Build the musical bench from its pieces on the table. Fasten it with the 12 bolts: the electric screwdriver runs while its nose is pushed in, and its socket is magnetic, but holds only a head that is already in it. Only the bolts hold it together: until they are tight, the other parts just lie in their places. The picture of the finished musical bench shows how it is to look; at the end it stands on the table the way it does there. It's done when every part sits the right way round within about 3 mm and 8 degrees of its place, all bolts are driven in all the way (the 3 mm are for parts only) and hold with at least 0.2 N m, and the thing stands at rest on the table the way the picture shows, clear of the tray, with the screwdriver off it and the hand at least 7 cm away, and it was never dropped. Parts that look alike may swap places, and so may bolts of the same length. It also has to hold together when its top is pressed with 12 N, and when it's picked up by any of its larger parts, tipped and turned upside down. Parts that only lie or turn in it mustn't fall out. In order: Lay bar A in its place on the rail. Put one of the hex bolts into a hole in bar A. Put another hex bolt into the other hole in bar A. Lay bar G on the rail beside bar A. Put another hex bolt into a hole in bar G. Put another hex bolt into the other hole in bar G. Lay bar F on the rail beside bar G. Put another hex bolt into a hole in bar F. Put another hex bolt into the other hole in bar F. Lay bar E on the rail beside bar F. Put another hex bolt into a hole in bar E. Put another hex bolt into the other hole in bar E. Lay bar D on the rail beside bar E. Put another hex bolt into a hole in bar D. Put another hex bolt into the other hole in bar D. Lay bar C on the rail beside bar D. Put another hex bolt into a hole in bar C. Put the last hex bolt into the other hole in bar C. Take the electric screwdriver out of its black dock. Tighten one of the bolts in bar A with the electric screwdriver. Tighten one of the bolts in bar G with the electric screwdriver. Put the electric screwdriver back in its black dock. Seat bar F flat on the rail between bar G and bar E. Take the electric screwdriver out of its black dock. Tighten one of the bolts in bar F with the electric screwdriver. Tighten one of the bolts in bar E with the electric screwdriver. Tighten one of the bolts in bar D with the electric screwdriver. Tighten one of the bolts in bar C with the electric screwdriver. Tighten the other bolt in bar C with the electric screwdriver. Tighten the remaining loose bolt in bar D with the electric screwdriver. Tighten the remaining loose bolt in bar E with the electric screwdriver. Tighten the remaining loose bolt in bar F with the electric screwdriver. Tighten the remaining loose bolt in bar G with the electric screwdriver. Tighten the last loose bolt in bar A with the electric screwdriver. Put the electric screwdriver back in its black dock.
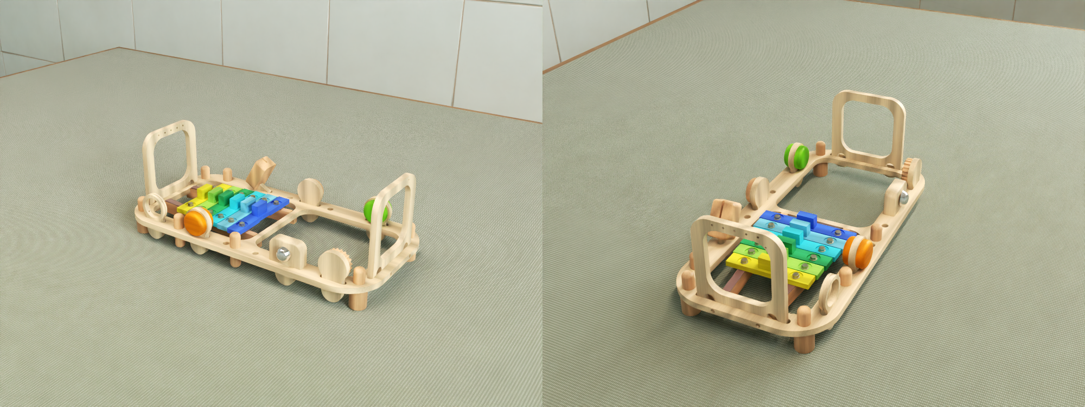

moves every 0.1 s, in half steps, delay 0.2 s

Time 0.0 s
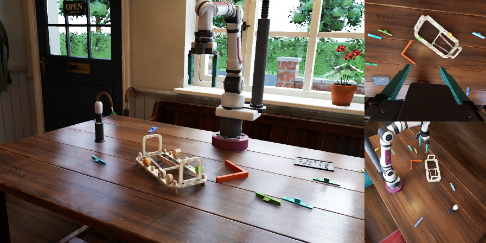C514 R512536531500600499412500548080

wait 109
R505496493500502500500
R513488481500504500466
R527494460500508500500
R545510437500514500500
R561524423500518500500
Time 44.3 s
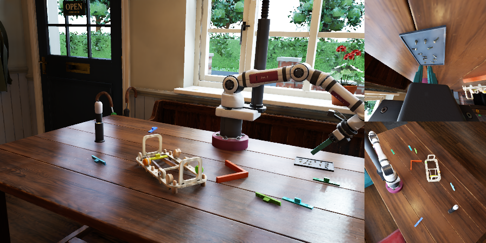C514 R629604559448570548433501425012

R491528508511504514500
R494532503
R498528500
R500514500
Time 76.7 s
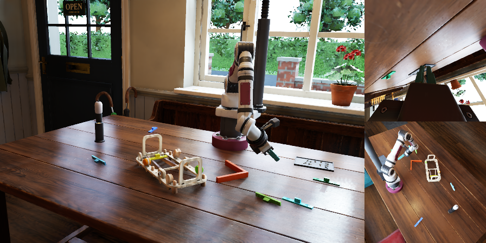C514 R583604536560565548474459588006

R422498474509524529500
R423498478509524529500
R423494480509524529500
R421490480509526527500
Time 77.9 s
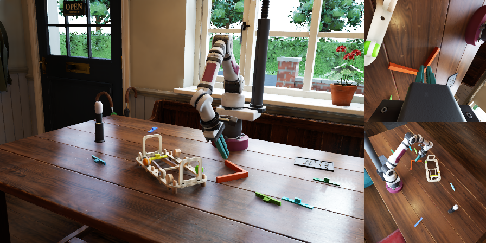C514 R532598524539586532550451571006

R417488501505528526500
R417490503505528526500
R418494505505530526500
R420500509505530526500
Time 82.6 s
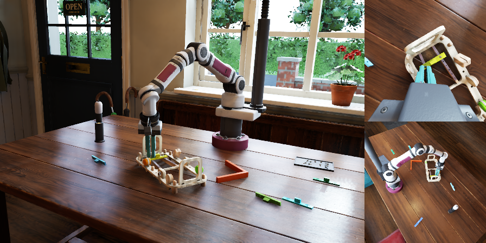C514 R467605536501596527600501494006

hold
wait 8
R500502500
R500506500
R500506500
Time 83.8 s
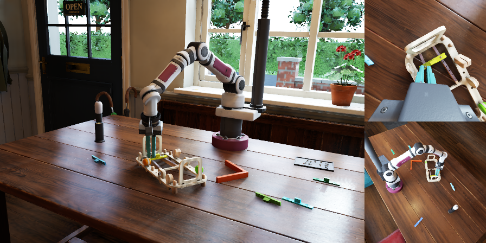C514 R467606536500596527600502495006

R500504500
R500502500
hold
hold
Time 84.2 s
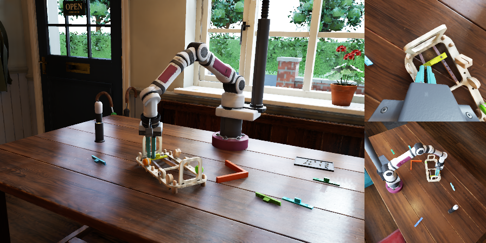C514 R467607536500596527600502495006

hold
hold
hold
hold
R500500500500500500514
R500500500500500500506
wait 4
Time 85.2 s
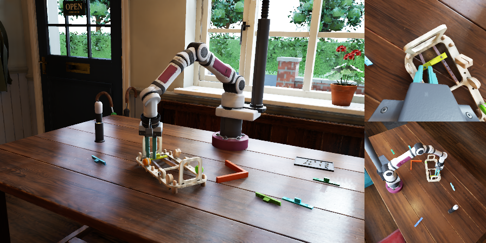C514 R467607536500596527600502495012

hold
hold
hold
hold
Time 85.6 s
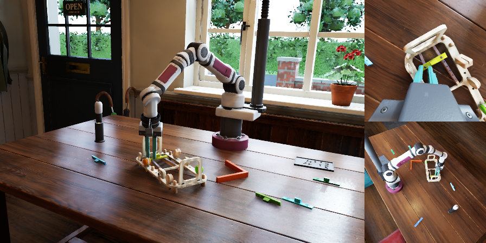C514 R467607536500596527600502495012

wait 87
R500486500
R500464498
R506448489498492500500
R516442475497480496534
R524454463497472494500
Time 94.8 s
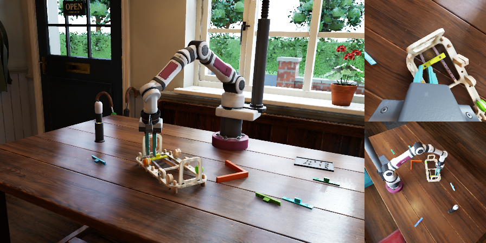C514 R468600535499596527600502498012

R528470454497468493500
R532482451497466493500
R534484451497464493500
R536486453497464493500
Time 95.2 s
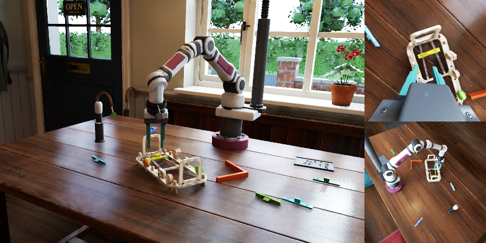C514 R472593527497597524599498517044

R536486453497464493500
R538486452497464493500
R540486454497464494500
R541486458497464494500
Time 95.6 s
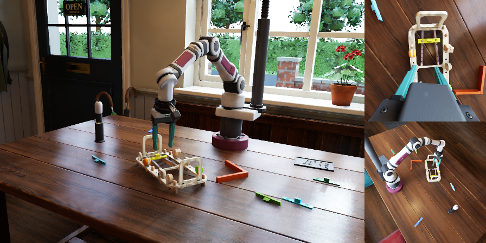C514 R480590517496598522590494543046

R539484458497464493500
R541484458497464493500
R543486457497464493500
R545488459497464494500
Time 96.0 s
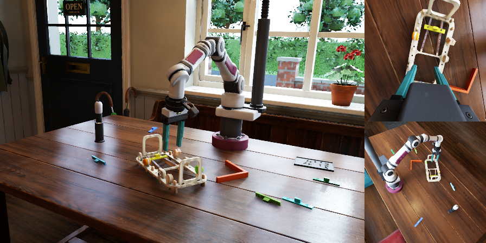C514 R490586507495598518573492568046

R546490461497464494500
R548492461497464494500
R548494463497464494500
R548498464497464494500
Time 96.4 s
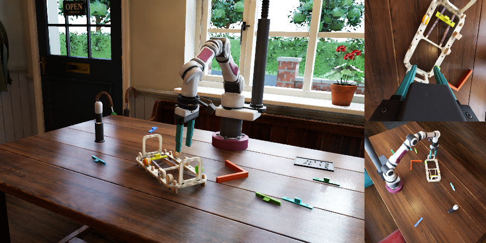C514 R498584499494599515555491583046

R550502464497464493500
R553506466497464493500
R551506468497464494500
R551508470497464494500
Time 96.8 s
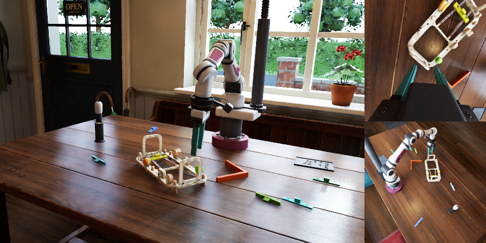C514 R509584491495599512531491595046

R553512470497464494500
R556518471495464495500
R556526473497464494500
R556530475497464496500
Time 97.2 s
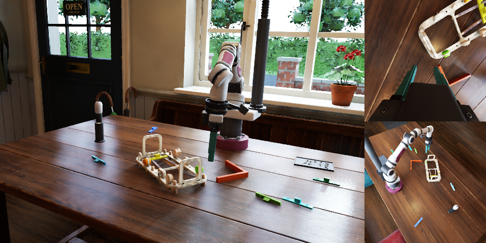C514 R522587484495600508500492600046

R557530477497464496500
R559530479497464494500
R561532480495464495500
R561532480495464495500
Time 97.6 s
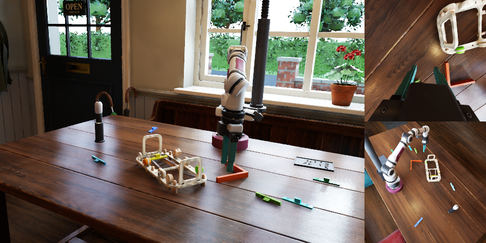C514 R534593479496600505474494596046

R560530483497464496500
R560528485497464496500
R563528486497462494500
R563526486497464494500
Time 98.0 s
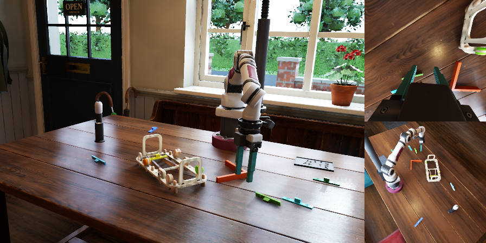C514 R545599476497600503452496588046

R559528487497466496500
R543530492495474497500
R526534497497484496500
R512524498
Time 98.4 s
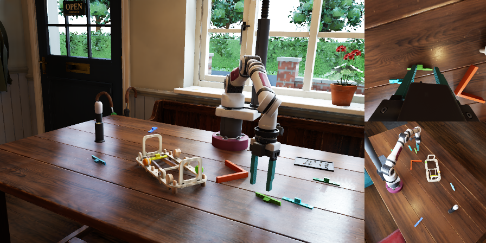C514 R558605474499600501431499573046

R504510499500498500500
R500502500
hold
hold
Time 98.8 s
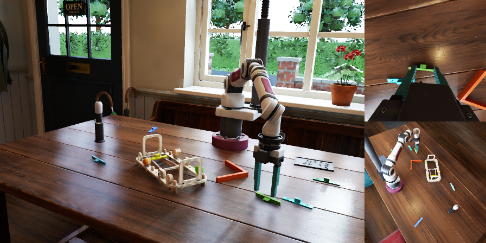C514 R560609473500600500428500569046

R500500500
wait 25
R500502500498500500484
R501512496498502500500
R504522491496504503500
R504524491
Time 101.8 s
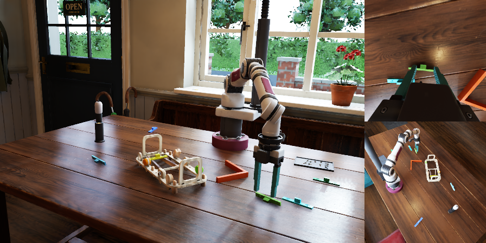C514 R560609473500600499428501569046

R503520495
R502516500
R500514500498500500482
R500510500
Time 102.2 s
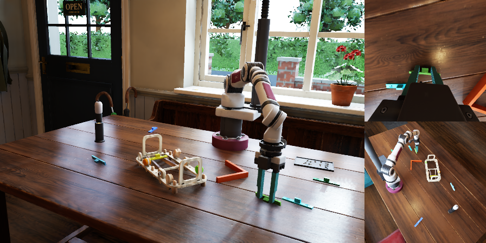C514 R561614472499600498429501570030

hold
hold
hold
R500506500500500500490
hold
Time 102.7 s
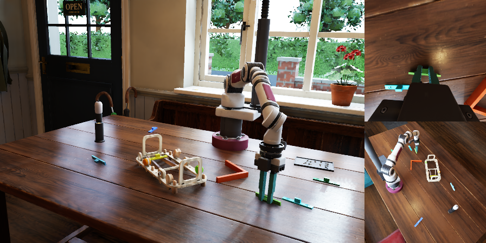C514 R561615472499600497429501570017

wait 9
R500504500
R500490500
R500468500500502500500
R500460502503512504500
R499468504503524507500
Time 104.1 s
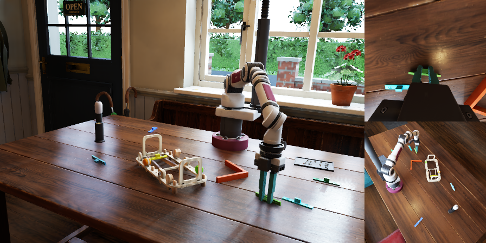C514 R561614472499600497429501570017

R499482504502532510500
R499490506500536510500
R499498506500536510500
R499500504498536513500
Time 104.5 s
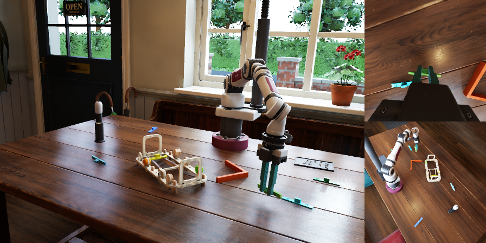C514 R561608473493600499443497582017

R497500505498536513500
R497498505496536513500
R497498505494536511500
R498500502494536511500
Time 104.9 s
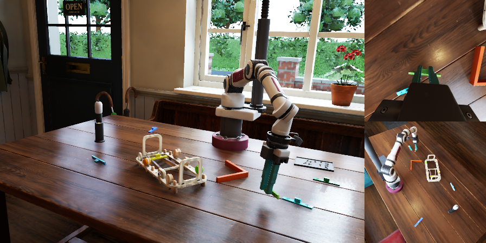C514 R560607474485599501467494594017

R498500502494536511500
R496500501492534514500
R496512501492530512500
R498530500493522507500
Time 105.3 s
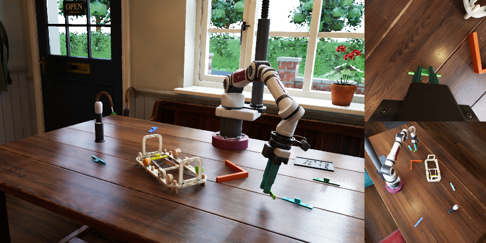C514 R560607475477597502494497600017

R500536500497512505500
R500532500498504502515
R500520500500502500513
hold
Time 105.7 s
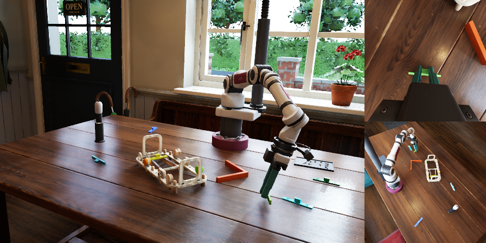C514 R559612475472596502508500600017

hold
hold
hold
hold
hold
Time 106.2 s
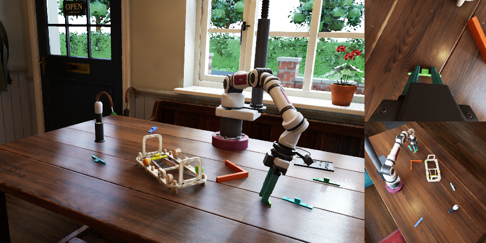C514 R559615475472596502509500600030

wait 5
R500496500
R500476500500498500500
R502460502500494498516
R502462502505484495500
R501474504509474494500
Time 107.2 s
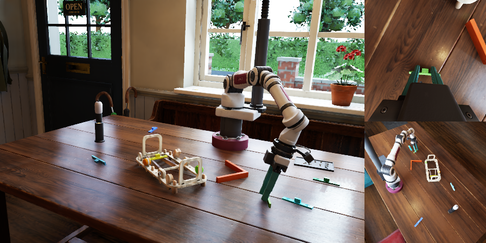C514 R560610475473596502507500600030

R501488504511468492500
R501496506511466492500
R503498504511464492500
R503498504511464492500
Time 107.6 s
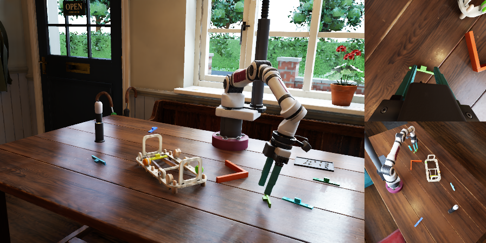C514 R560607475477597503488495599046

R501500504510464490500
R500502502508464490500
R500500502508464490500
R502500502506466491500
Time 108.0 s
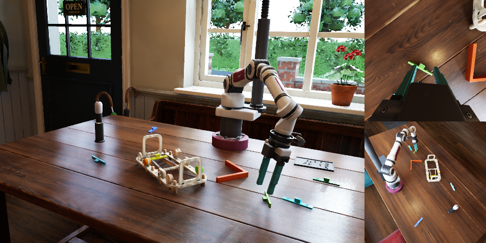C514 R560607476482598504462489592046

R502500502506466491500
R503502504506464491500
R503502504506464491500
R502502502504464489500
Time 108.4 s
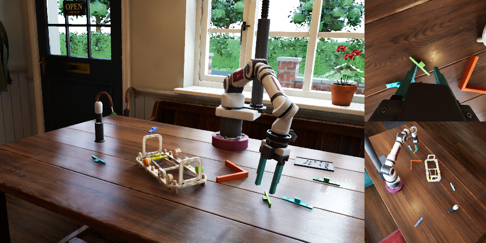C514 R561607477488599505436489576046

R500502502504464489500
R502500502504464491500
R502500502502464491500
R502500500502464489500
